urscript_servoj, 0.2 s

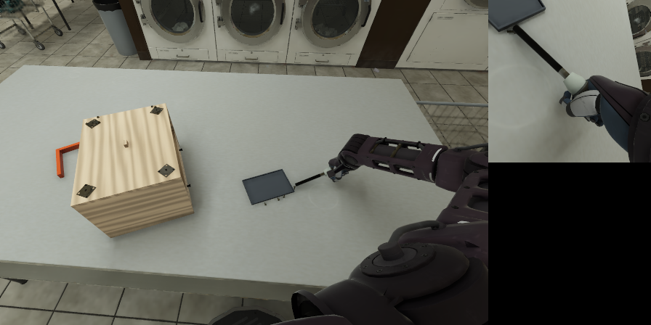R joints 23 77 -56 86 54 -47 28, 363 -499 22, -38 -19 -91, 92 -21 -34, 0, tips 29 53 86, 16 30 59, 5 29 59, -7 26 55, -18 25 53. Torso joints 694. Base. Head -26 51. Camera 119 -37 649, 56 -27 -78, -44 -90 0
servoj([0.4079, 1.3471, -0.9829, 1.4972, 0.9473, -0.8275, 0.4931])
rq_move(255)
set_thumb([0.029, 0.053, 0.086])
set_index([0.016, 0.030, 0.059])
set_middle([0.005, 0.029, 0.059])
set_ring([-0.007, 0.026, 0.055])
set_little([-0.018, 0.025, 0.053])
set_torso([0.694])
set_base([0.000, 0.000, 0.0000])
set_head([-0.4503, 0.8972])

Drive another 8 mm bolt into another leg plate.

servoj([0.3925, 1.3638, -0.9816, 1.5377, 0.9262, -0.8426, 0.5656])
set_thumb([0.028, 0.056, 0.085])
set_index([0.017, 0.039, 0.046])
set_middle([0.005, 0.038, 0.050])
set_ring([-0.009, 0.035, 0.046])
set_little([-0.018, 0.034, 0.039])
set_base([0.000, 0.000, 0.0004])
set_head([-0.4484, 0.8970])
